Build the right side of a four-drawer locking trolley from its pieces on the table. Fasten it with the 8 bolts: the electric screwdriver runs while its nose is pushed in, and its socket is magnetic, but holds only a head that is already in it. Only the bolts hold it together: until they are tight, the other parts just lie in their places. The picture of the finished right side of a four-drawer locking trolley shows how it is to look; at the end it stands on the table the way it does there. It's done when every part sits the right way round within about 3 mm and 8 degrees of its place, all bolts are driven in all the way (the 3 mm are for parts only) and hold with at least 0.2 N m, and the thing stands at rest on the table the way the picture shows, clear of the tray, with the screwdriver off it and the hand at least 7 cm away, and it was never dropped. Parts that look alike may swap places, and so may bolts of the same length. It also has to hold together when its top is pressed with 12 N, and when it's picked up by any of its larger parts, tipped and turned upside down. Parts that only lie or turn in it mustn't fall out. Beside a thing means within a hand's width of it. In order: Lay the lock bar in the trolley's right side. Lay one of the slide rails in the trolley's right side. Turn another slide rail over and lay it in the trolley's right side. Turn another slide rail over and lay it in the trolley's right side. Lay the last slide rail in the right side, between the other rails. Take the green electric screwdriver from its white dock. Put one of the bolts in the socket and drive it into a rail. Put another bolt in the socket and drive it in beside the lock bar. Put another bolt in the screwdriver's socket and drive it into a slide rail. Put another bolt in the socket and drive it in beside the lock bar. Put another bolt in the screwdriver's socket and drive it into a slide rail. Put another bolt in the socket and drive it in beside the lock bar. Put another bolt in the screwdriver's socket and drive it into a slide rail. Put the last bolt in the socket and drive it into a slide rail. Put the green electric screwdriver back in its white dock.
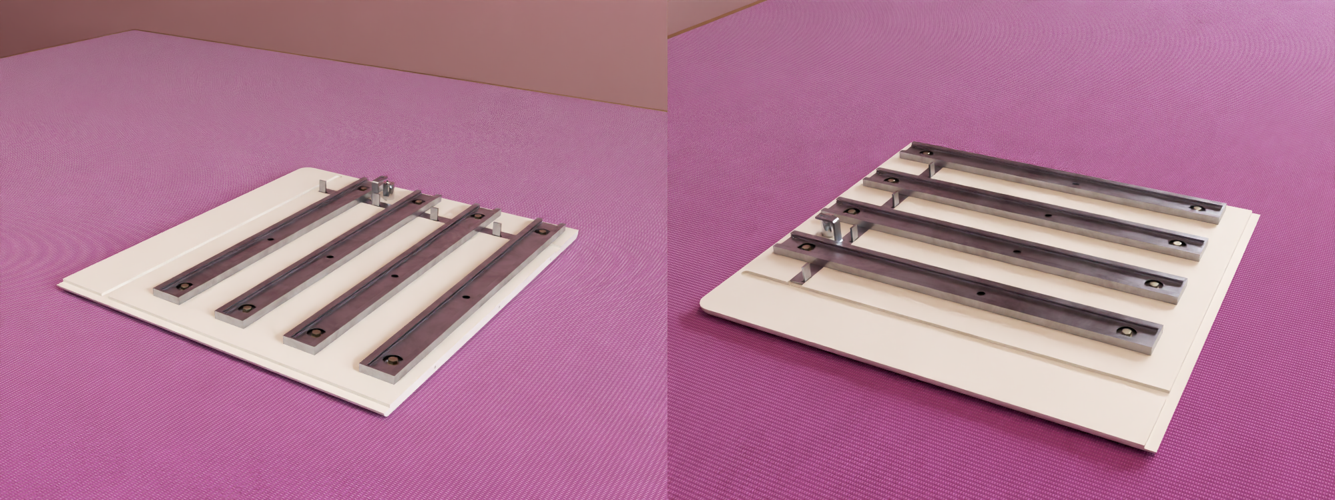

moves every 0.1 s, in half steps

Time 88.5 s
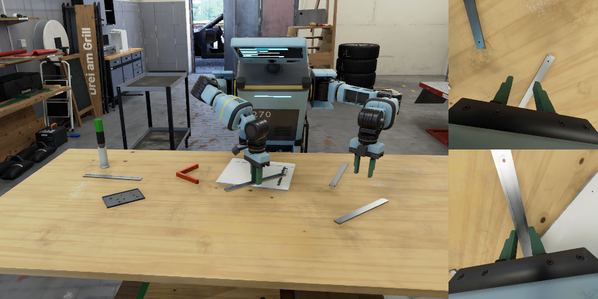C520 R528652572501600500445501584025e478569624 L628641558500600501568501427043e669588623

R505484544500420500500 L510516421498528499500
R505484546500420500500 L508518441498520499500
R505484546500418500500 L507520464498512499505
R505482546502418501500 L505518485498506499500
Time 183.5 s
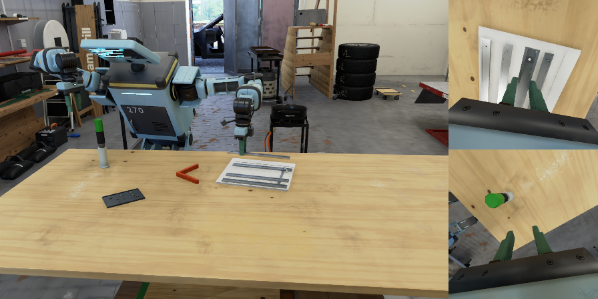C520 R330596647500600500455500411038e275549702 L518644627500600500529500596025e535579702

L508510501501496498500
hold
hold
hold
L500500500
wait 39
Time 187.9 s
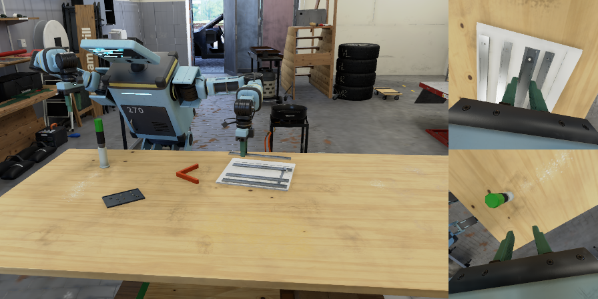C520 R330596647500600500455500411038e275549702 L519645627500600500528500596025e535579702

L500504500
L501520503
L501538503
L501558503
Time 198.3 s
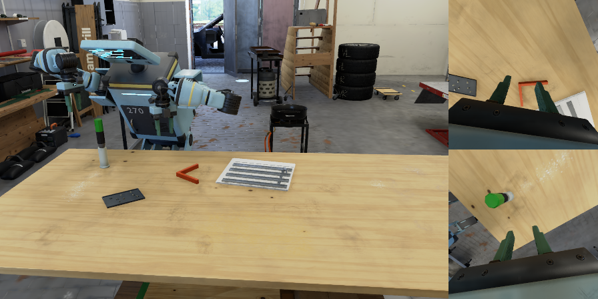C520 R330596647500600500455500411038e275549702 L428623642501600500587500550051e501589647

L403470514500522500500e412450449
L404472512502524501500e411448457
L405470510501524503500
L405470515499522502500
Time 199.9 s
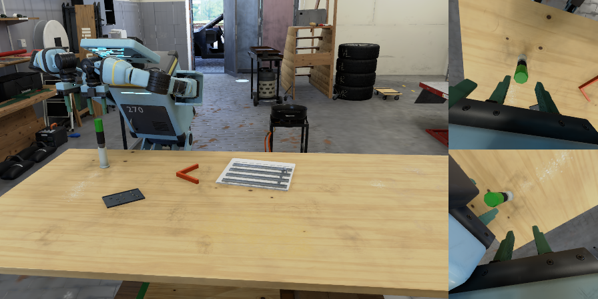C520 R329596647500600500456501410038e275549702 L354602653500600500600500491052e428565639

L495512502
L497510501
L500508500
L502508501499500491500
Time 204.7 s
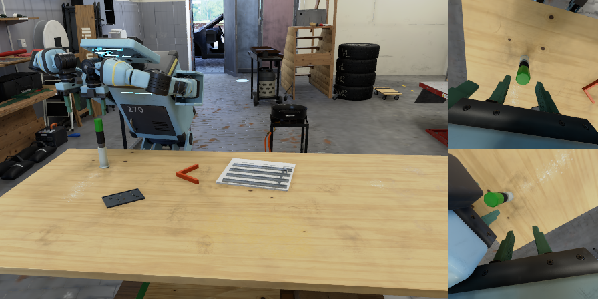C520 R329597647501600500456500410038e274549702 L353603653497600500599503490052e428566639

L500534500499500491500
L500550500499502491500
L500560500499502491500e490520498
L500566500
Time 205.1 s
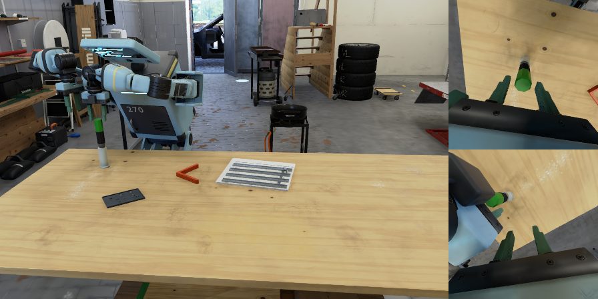C520 R329597647501600500456500410038e275549702 L352610653496600500599504488052e429570638

L500562500499502491500
L501554498
L503548499499502497500
L503538499
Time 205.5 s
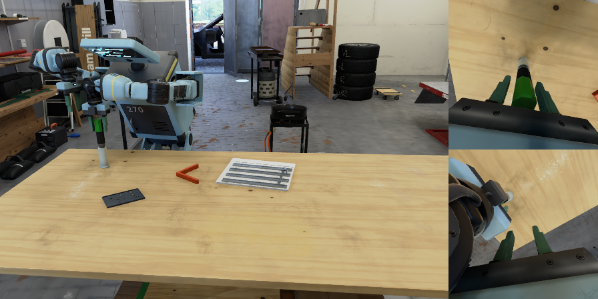C520 R330596647500600500455500410038e275548702 L352624653501600499599499487052e427576637

L502528501
L500516500
L500510500
hold
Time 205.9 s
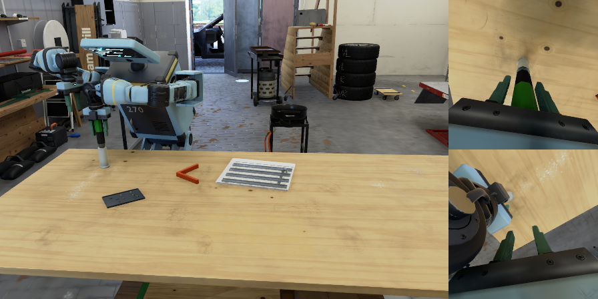C520 R330596647500600500455500411038e275548702 L352628653501600499599499486052e427578637

hold
L500500500502500501460
L500500500502500501460
L500500500500500500460
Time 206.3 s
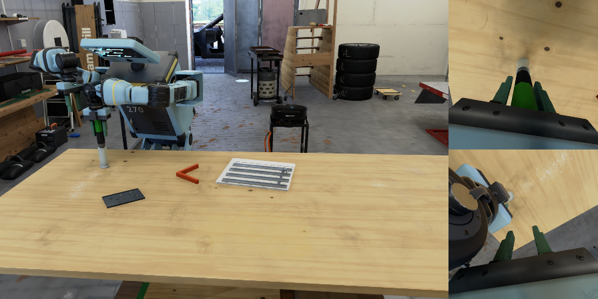C520 R330596647500600500455500411038e275548702 L352628653501600500599499486036e427579637

L500500500500500500464
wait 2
L502498501
L502488501
L502474501
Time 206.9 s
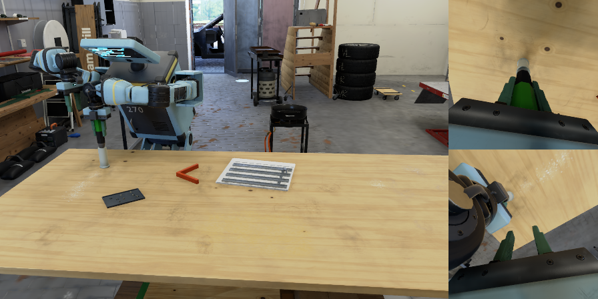C520 R330596647500600501455501411038e275548702 L352627653500600500599500486033e428579637

L502450501
L500430500e497456508
Re500504500 L500418500
L500416500e496452511
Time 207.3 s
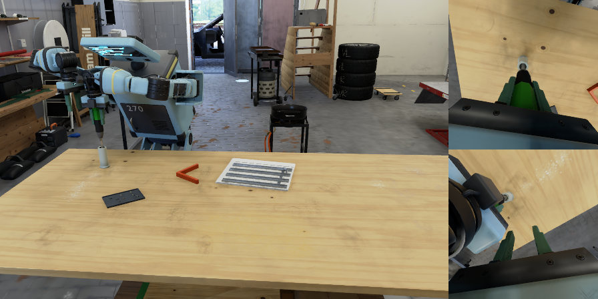C520 R330596647500600501455501411038e275547702 L353613653501600500599499486033e427571638

L500424500
L496418499e498442518
L497438501e498448516
L493446502
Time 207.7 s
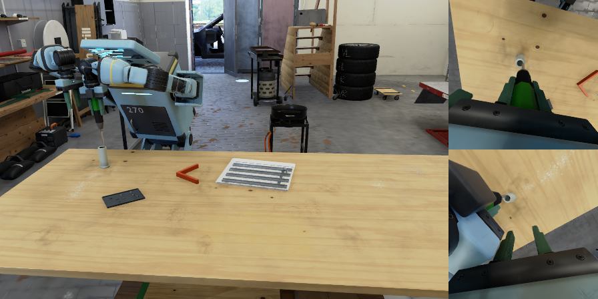C520 R330592648504600501456503410038e275549702 L353602653505600500599495487033e426562641

L492456499e508472507
L491466501
hold
hold
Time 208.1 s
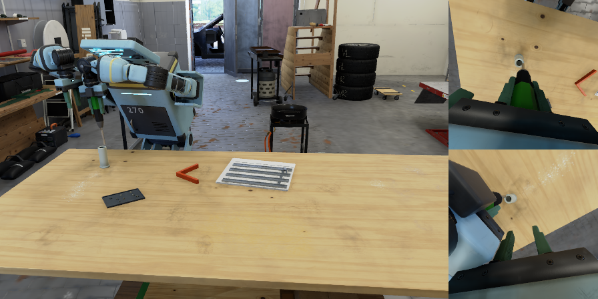C520 R330592647505600502456504410038e275549703 L354601653506600500599494487033e425560642

hold
hold
hold
hold
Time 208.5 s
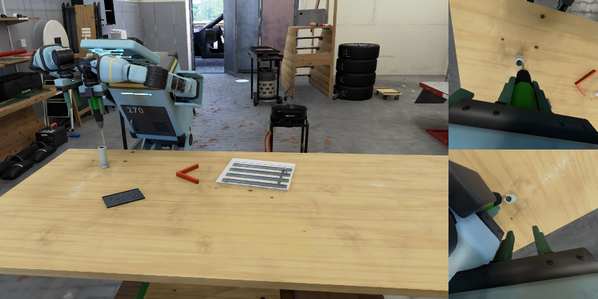C520 R330592647505600502456504410038e275549703 L353601653506600500599494487033e425560642

hold
hold
hold
hold
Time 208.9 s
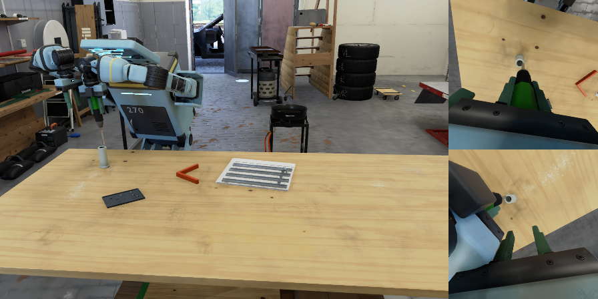C520 R330592647506600502456504410038e275549703 L354601653507600500599493487033e425560642

hold
hold
hold
hold
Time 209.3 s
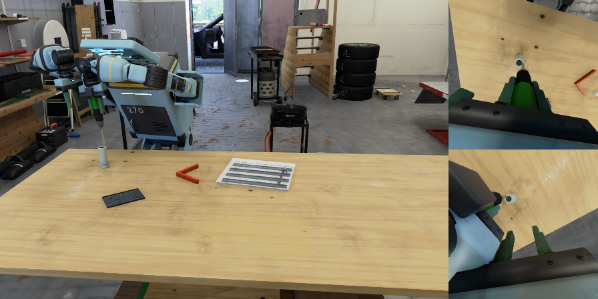C520 R330592647506600502456504410038e275549703 L353601653507600500599493487033e425560642

hold
hold
hold
hold
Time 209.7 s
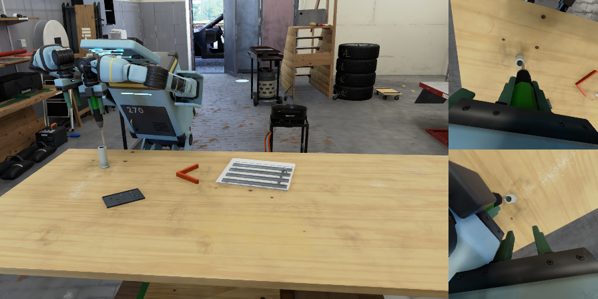C520 R330592647506600501456504410038e275549703 L353601653506600500599494487032e425560642

hold
hold
hold
hold
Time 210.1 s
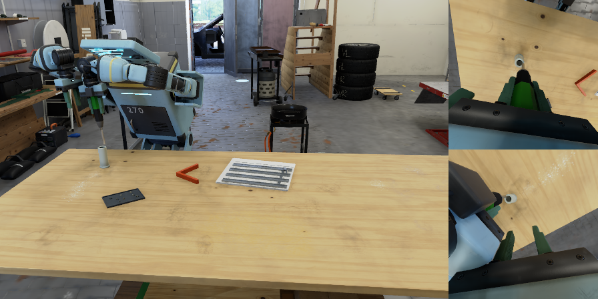C520 R330592647506600501456504410038e275549703 L354601653507600500599493487033e425560642

hold
hold
hold
hold
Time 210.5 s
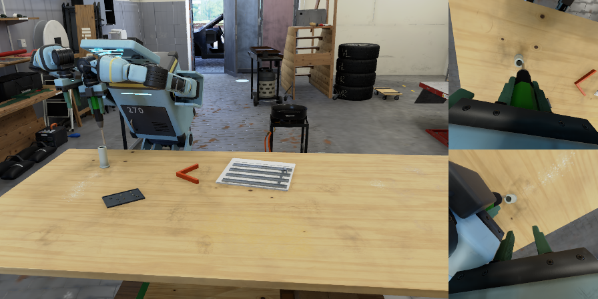C520 R330592647506600502456504410038e275549703 L353601653507600500599493487033e425560642

hold
hold
hold
hold
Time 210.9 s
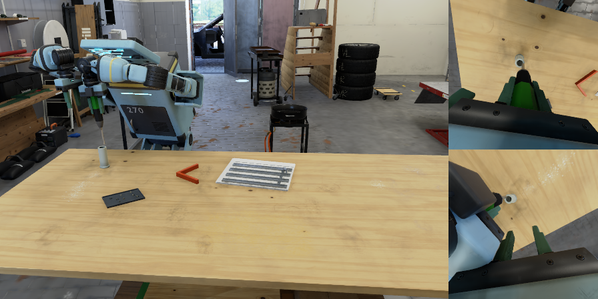C520 R330592647506600502456504410038e275549703 L353601653506600500599494487033e425560642

hold
L492472499
L491470501
hold
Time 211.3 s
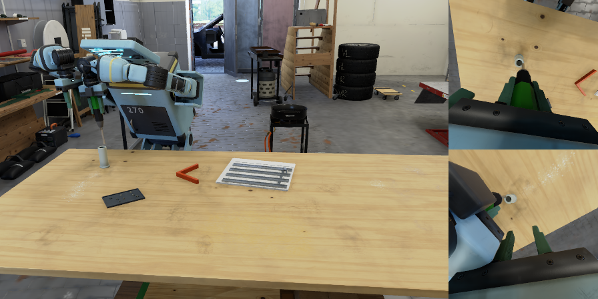C520 R330592647506600502456504410038e275549702 L354601653507600500599493487033e425560642

hold
hold
hold
hold
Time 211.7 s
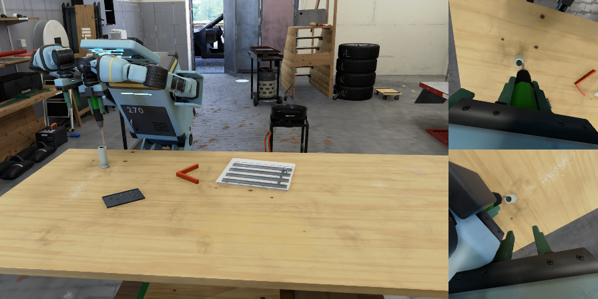C520 R330592647506600502456504410038e275549703 L353601653507600500599493487033e425560642

hold
hold
hold
hold
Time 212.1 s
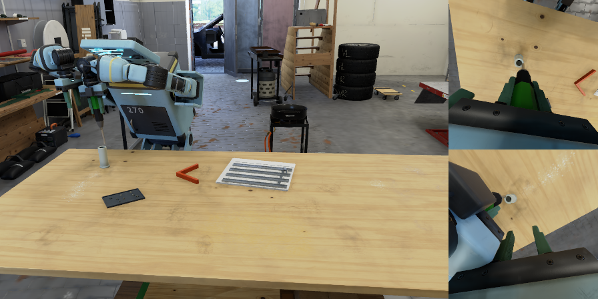C520 R330592647506600502456504410038e275549703 L353601653507600500599493487033e425560642

hold
hold
hold
hold
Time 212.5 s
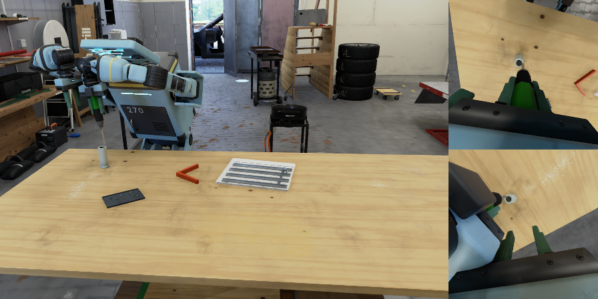C520 R330592647506600501456504410038e275549703 L354601653507600500599493487033e425560642

hold
hold
hold
hold
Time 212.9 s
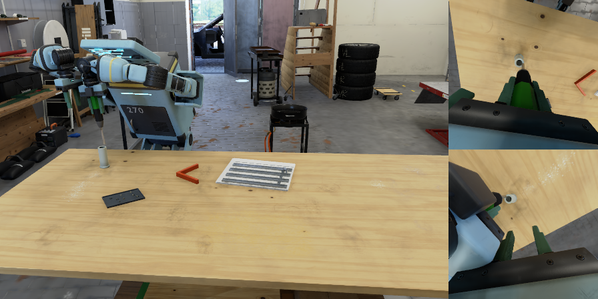C520 R330592647506600502456504410038e275549702 L353601653507600500599493487033e425560642

hold
hold
hold
hold
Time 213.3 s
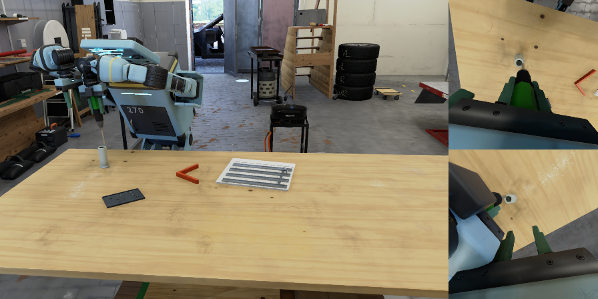C520 R330592647506600502456504410038e275549702 L353601653507600500599493487033e425560642

hold
hold
hold
hold
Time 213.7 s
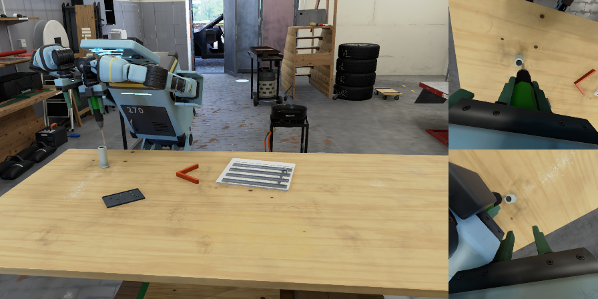C520 R330592647506600502456504410038e275549702 L353601653507600500599493487032e425560642

hold
hold
hold
hold
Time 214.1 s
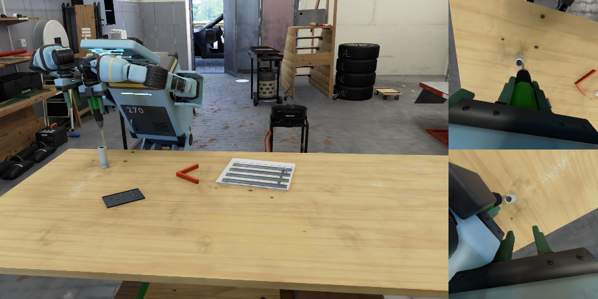C520 R330592647505600502456504410038e275549702 L353601653507600500599493487033e425560642

hold
hold
hold
hold
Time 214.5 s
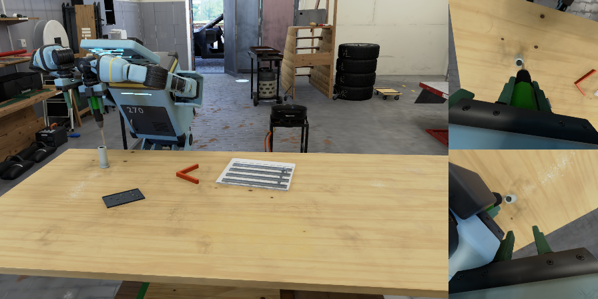C520 R330592647505600501456504410038e275549702 L353601653507600500599493487033e425560642

hold
hold
hold
hold
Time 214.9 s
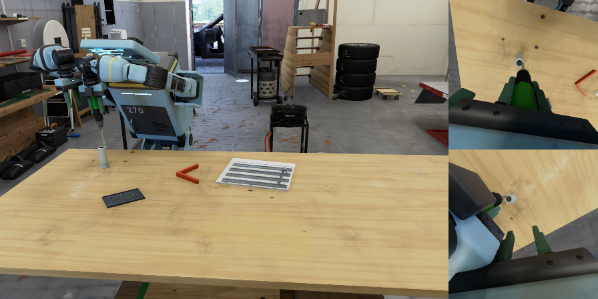C520 R330592647506600502456504410038e275549702 L353601653507600500599493487033e425560642

hold
hold
hold
hold
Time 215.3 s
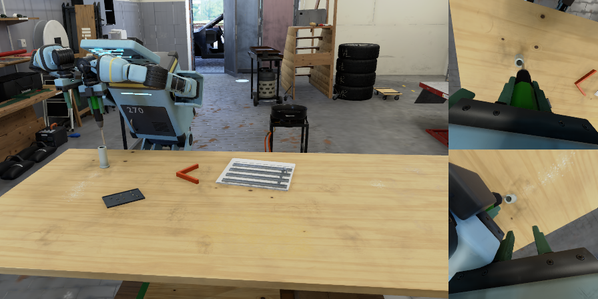C520 R330592647505600502456504410038e275549702 L353601653507600500599493487033e425560642

hold
L492470499
hold
hold
hold
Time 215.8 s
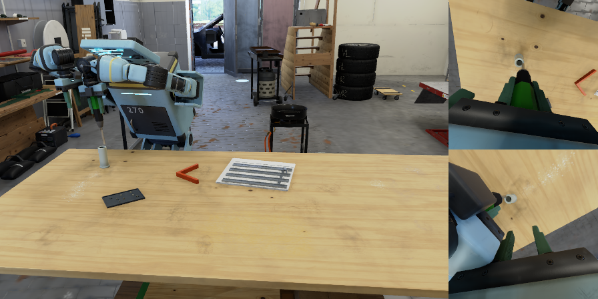C520 R330592647506600502456504410038e275549702 L353601653507600500599493487032e425560642

hold
hold
hold
hold
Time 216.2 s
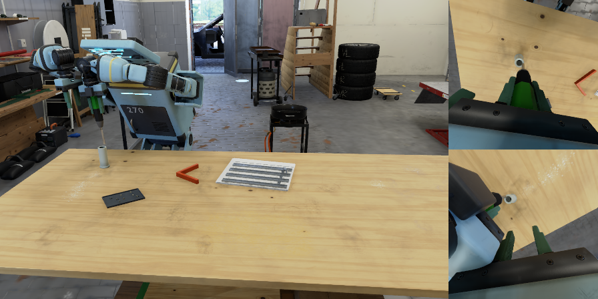C520 R330592647506600501456504410038e275549702 L353601653507600500599493486033e425560642

hold
R497530501
R496526501
R494516500
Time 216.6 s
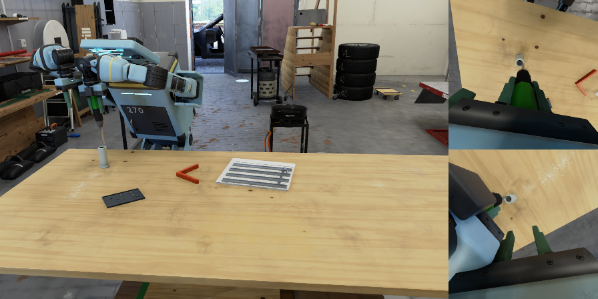C520 R330591647505600502456504411038e275549703 L353601653507600500599494486033e425559642

R491502501 L494474500500500513500
R484492503
R476488502
R458488504
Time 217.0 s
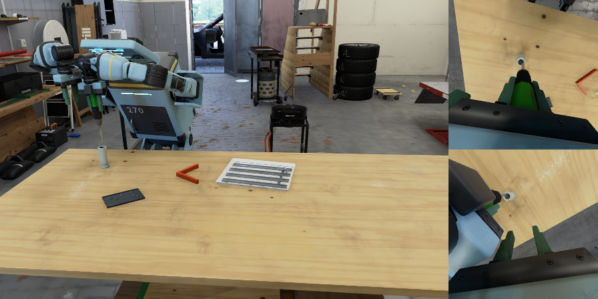C520 R328587648502600501455502411038e275547703 L352598653504600499599496486033e425558642

R438492505e474504531 L500494500
R423496508
R415498512
R408502518
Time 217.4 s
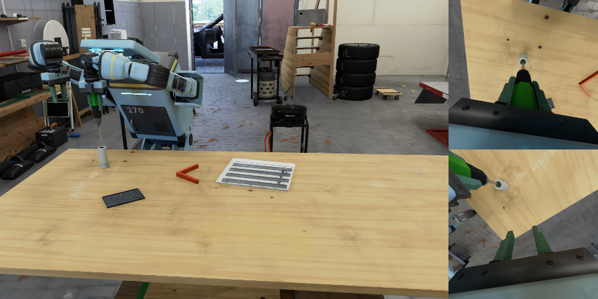C520 R312586649501600500455501411038e268550711 L352597653500600500599499486033e427558642

R404502525e459520553
R402502529
R404504529
R419506524
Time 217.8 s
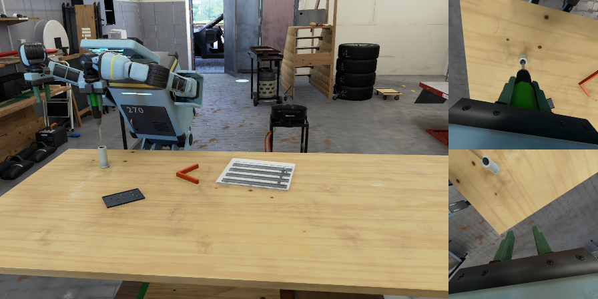C520 R291587655501600500455501411038e260555722 L352598653501600500599499486033e427558642

R445504518
R471502511
hold
hold
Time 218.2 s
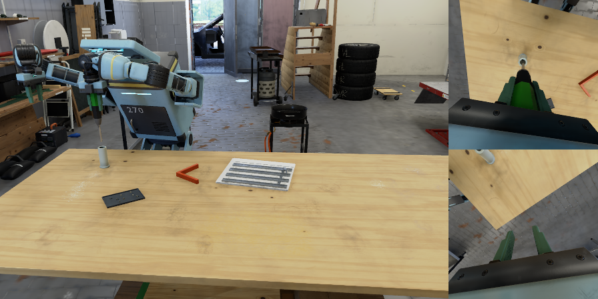C520 R283587658500600500455500411038e257558726 L352598653501600500599499486033e427559642

hold
hold
hold
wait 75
B501501502
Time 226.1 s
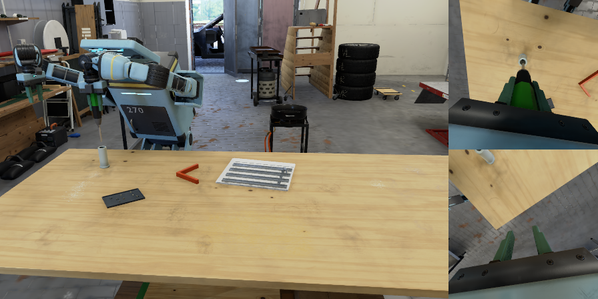C520 R283587658500600500455500411038e257558726 L352598653501600500599499486033e427559642

B502505506
B504510513
B507515520
B509520527
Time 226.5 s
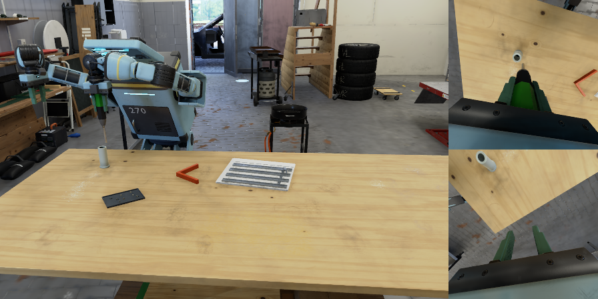C520 R292587649500600500459500409038e262558718 L361598648501600500600499491033e434558640

B511524532
B513528537
B514532542
B515535546
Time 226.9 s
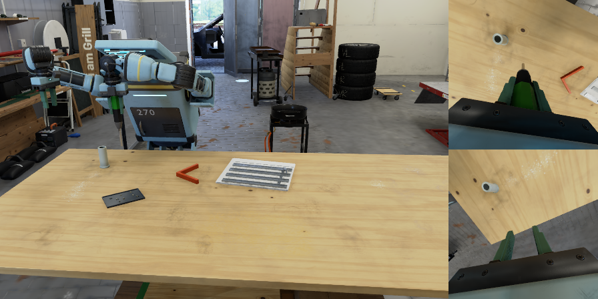C520 R311587632500600500469500405038e276558695 L380598637501600500600499501033e456558637

B515536548
B515537549
B516537550
B516537549
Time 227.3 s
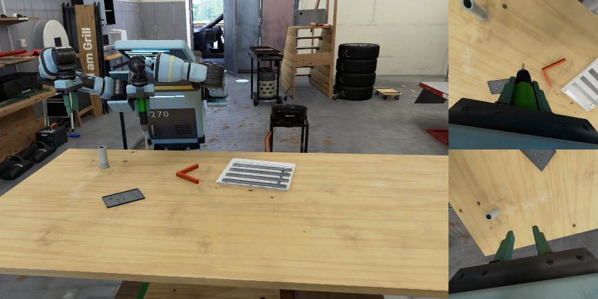C520 R349587607500600501485501401038e300558667 L416598624501600500598499518033e486559636

B515536548
B515534545
B514531542
B512528537
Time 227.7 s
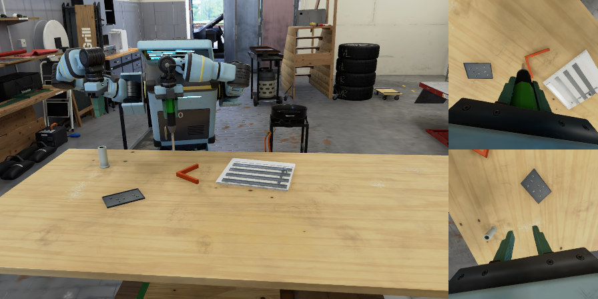C520 R381587592500600501499501400038e325558645 L445598618501600500595499531033e514559639

B510524532
B509520526
B507515520
B505510514
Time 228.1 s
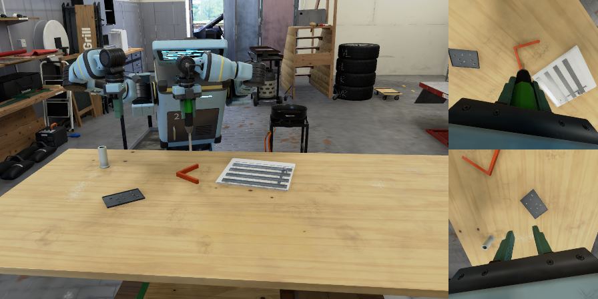C520 R400587586500600501506501400038e342558633 L462598616501600500593499538033e530559643

hold
hold
hold
hold
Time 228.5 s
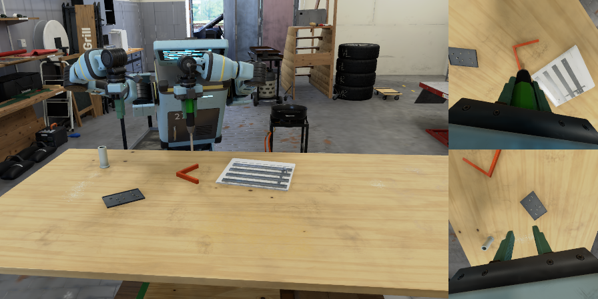C520 R400587586500600500506500400038e344558632 L462598616501600500593499538033e532559644

hold
hold
hold
hold
hold
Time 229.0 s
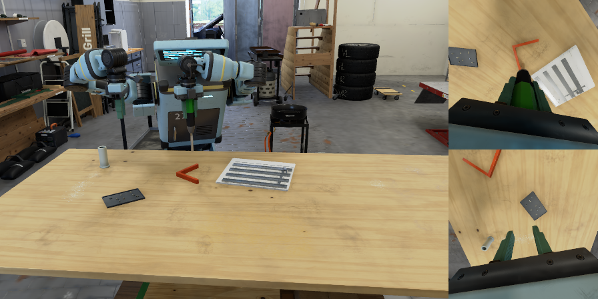C520 R400587586500600500506500400038e344558632 L462598616501600500592499538033e532558644

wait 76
R500502500
R498510499500506500500
R497524497500514500500
R495546490500528500500
